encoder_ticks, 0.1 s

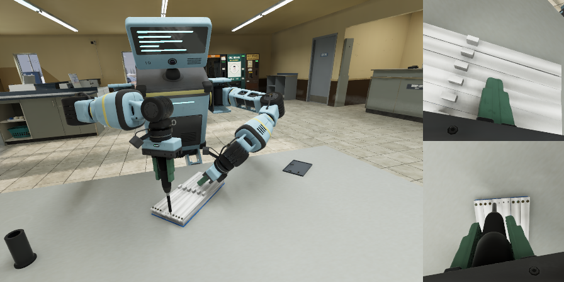R joints 124 20 -90 80 -90 92 96, 584 -92 171, 5 -2 -100, -58 -81 -1, 34. L joints 117 30 -113 90 -40 57 -95, 439 45 44, -45 -56 -69, -77 63 -1, 0. Torso joints 372. Base. Camera 1173 -84 474, -92 23 -32, 25 97 -4
3454,2275,1024,2956,1024,3090,3135,34,3380,2384,757,3071,1591,2700,969,0,372,0,0,2048

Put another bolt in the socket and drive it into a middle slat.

3454,2275,1024,2956,1023,3091,3135,0,3380,2385,757,3071,1590,2700,969,0,372,0,0,2048
